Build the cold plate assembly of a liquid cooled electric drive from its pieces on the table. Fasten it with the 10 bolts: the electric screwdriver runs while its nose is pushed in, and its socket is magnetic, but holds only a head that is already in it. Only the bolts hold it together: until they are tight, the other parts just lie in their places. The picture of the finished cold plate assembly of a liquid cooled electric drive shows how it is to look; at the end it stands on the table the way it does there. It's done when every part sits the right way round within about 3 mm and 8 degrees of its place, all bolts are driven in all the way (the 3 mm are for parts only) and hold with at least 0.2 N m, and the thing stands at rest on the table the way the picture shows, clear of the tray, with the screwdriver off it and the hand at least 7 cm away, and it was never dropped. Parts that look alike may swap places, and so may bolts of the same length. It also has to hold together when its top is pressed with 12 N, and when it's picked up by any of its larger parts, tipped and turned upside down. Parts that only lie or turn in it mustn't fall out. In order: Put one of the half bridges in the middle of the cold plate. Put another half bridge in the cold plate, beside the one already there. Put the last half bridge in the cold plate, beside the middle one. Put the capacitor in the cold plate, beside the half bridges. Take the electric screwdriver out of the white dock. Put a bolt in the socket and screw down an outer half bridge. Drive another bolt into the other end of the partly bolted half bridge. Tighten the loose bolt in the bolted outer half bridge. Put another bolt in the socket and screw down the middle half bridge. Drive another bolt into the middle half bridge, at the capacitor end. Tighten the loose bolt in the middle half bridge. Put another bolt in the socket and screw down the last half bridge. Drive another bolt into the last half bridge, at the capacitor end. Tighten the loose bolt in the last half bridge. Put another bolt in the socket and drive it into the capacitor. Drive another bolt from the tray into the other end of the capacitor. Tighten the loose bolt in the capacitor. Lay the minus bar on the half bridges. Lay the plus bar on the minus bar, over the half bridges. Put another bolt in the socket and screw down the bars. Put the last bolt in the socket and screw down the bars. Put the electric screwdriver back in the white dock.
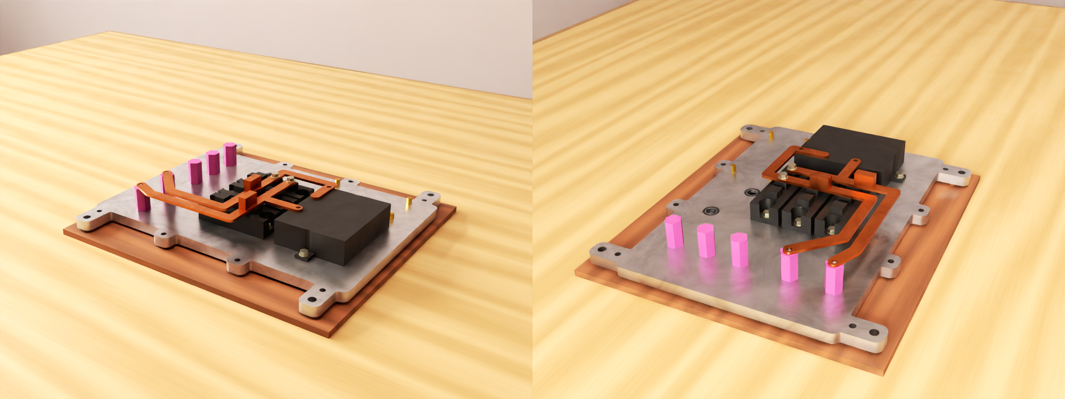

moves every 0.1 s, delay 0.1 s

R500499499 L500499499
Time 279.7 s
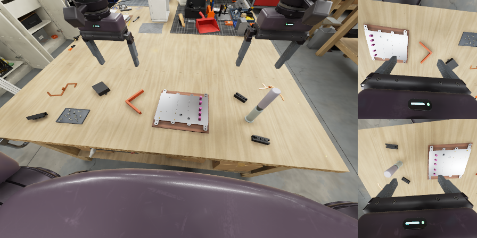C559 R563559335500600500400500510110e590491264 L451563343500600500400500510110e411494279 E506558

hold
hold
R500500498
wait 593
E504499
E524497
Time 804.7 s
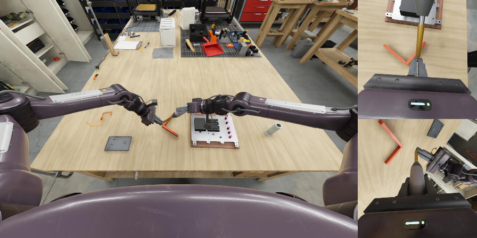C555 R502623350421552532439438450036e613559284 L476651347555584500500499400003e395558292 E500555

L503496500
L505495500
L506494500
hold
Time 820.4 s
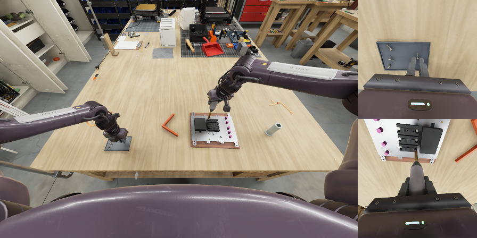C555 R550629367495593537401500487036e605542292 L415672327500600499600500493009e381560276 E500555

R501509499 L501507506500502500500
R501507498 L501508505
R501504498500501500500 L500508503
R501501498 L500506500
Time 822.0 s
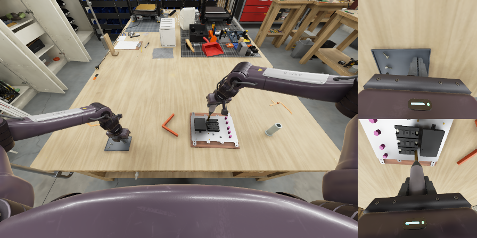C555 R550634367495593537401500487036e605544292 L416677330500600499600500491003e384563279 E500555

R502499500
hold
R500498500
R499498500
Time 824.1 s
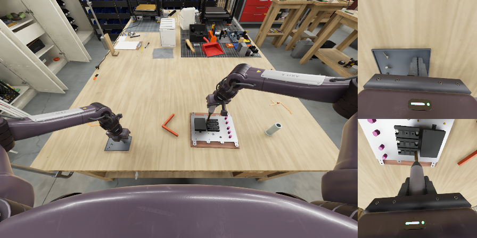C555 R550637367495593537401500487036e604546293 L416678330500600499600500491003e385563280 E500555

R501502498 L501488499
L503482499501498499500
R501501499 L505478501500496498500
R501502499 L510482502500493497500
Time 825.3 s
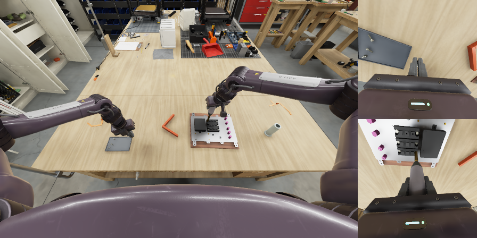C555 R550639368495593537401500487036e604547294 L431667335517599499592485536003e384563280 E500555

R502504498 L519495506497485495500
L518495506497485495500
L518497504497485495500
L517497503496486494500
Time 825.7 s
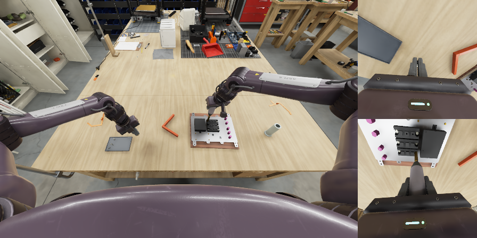C555 R550639367495593537401500487036e604547294 L439665337524597500580480557003e386565281 E500555

R501503499 L517495504496486494500
L517495505496486495500
R501503498 L517496505496486495500
R501504498 L518496506495486495500
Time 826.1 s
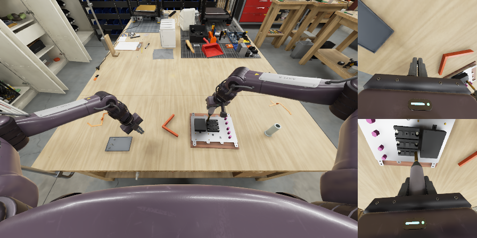C555 R550639367495593537401500487036e604547294 L446664339533595500563478574003e387567282 E500555

L518496505495485495500
L519495505495486495500
L519495506494487494500
R501504499 L517496504494487494500
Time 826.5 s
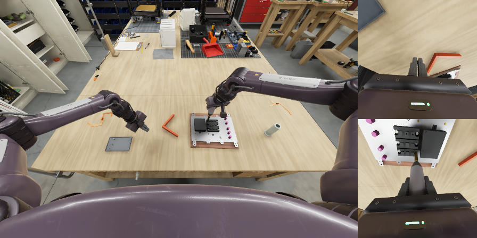C555 R550640367495593537401500487036e604547294 L455662342540591499544481588003e390570284 E500555

L517496503494486495500
L517495504494486495500
L517495505493487495500
L517495505493488495500e506503508
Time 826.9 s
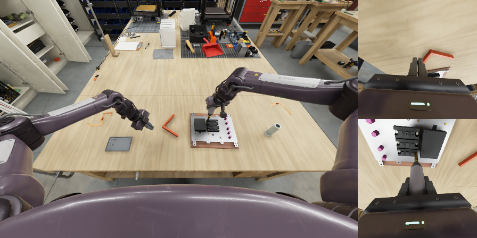C555 R550640367495593537401500487036e604547294 L462660344548588500523488597003e392573285 E500555

Re497502502 L517496504493488495500
L517494504493488495500
R501503499 L516493504494489495500
L514494502496492496500
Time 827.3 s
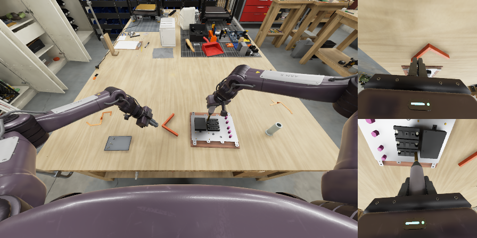C555 R550638367495593537401500487036e604545294 L469656347554584500504497600003e393572287 E500555

R501503498 L510494500497496498500
L507495500
L503497500
L501498499
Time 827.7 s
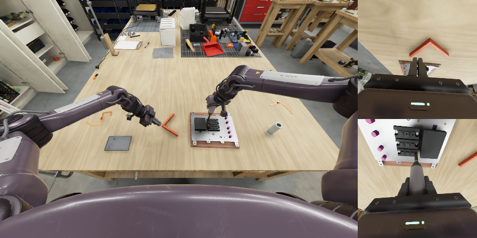C555 R550638367495593537401500487036e604545294 L472654347556583500500500600003e394573288 E500555

hold
hold
hold
hold
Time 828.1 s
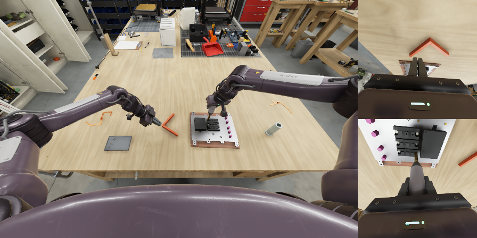C555 R550638367495593537401500487036e604545294 L473654347556583500501500600003e394573288 E500555

hold
hold
hold
hold
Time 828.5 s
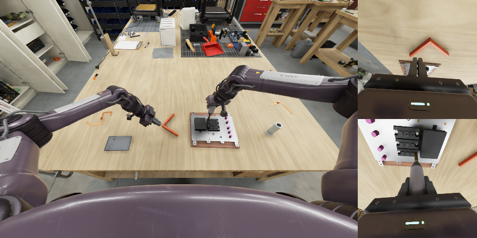C555 R550638367495593537401500487036e604545294 L473654347556583500501500600003e394573288 E500555

hold
hold
hold
hold
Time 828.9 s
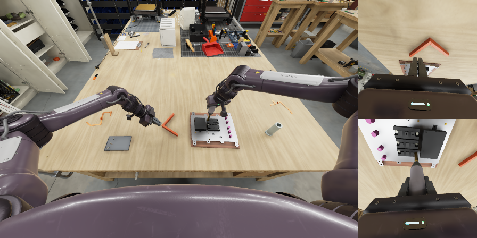C555 R550638367495593537401500487036e604545294 L473654347556583500501500600003e394573288 E500555

hold
hold
hold
hold
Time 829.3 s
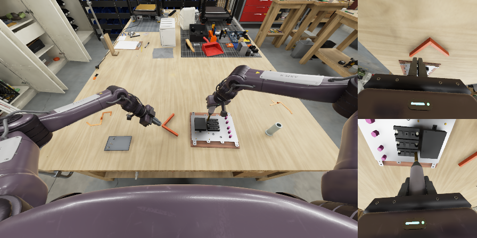C555 R550638367495593537401500487036e604545294 L473654347556583500501500600003e394573288 E500555

hold
hold
hold
hold
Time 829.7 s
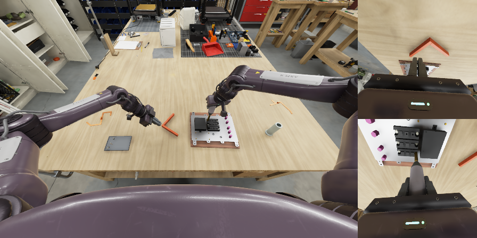C555 R550638367495593537401500487036e604545294 L473654347556583500501500600003e394573288 E500555

hold
hold
hold
hold
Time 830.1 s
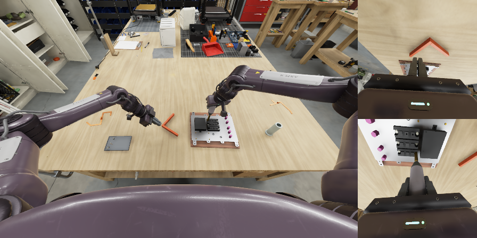C555 R550638367495593537401500487036e604545294 L473654347556583500501500600003e394573288 E500555

hold
hold
hold
hold
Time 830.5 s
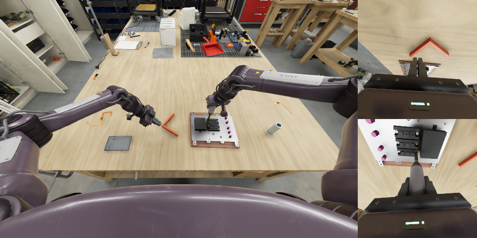C555 R550638367495593537401500487036e604545294 L473654347556583500501500600003e394573288 E500555

hold
hold
hold
hold
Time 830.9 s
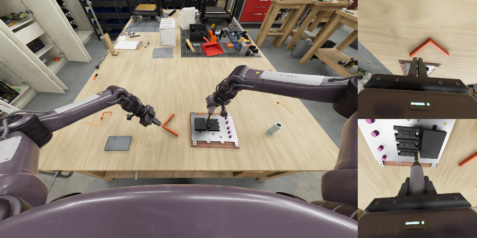C555 R550638367495593537401500487036e604545294 L473654347556583500501500600003e394573288 E500555

hold
hold
hold
hold
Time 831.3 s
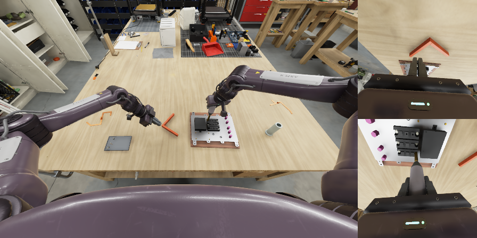C555 R550638367495593537401500487036e604545294 L473654347556583500501500600003e394573288 E500555

hold
hold
hold
hold
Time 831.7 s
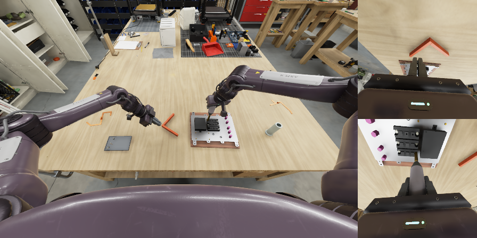C555 R550638367495593537401500487036e604545294 L473654347556583500501500600003e394573288 E500555

hold
hold
hold
hold
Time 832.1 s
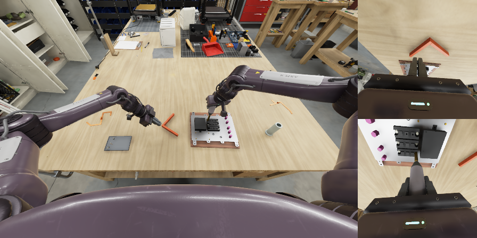C555 R550638367495593537401500487036e604545294 L473654347556583500501500600003e394573288 E500555

hold
hold
hold
hold
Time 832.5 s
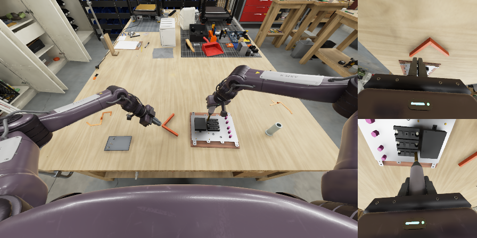C555 R550638367495593537401500487036e604545294 L473654347556583500501500600003e394573288 E500555

hold
hold
hold
hold
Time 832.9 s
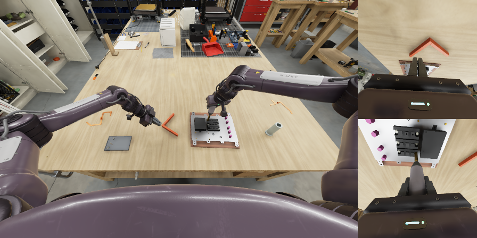C555 R550638367495593537401500487036e604545294 L473654347556583500501500600003e394573288 E500555

hold
hold
hold
hold
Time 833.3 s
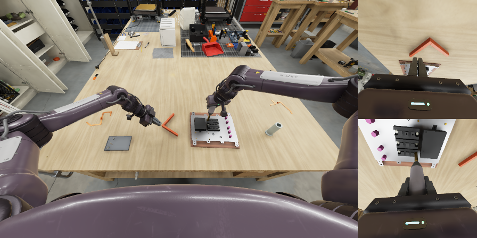C555 R550638367495593537401500487036e604545294 L473654347556583500501500600003e394573288 E500555

hold
R501502499
R501499499
R501494499
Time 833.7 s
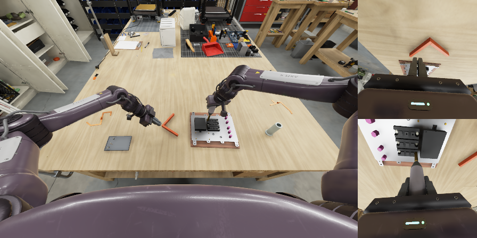C555 R550637367495593537401500487036e604545294 L473654347556583500501500600003e394573287 E500555

R501488499
R500478499
R502469499
R505470498500501500500
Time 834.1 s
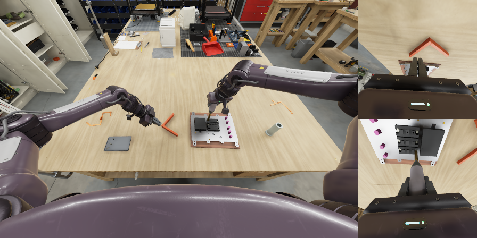C555 R550629367495593537401500487036e605542291 L472654346556583500501500600003e394573287 E500555

R514476498500503500500 L500499498500499500500
R526485499500506500500e508493491 L500500499
R532494500500507500500
R532501499500507500500
